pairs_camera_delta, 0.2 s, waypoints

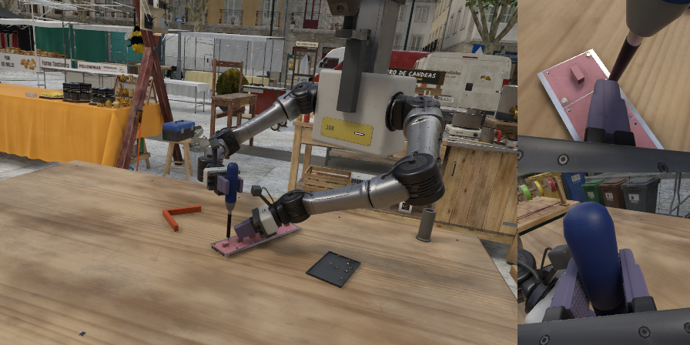R -71 37 1001, 49 27 -83, -87 7 -49, 31. L -52 167 1038, -91 41 6, -7 -28 96, 0. Base. Camera 501, 9 -96 -28

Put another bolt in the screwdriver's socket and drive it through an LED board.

R: position x=+1 y=+2 z=+0 rotation rx=+0.0 ry=+0.0 rz=-0.1 grip=-31 | L: position x=+0 y=+4 z=+1 rotation rx=+0.0 ry=-0.1 rz=-0.1 | base forward=+0 left=+0 turn_left=+0.0
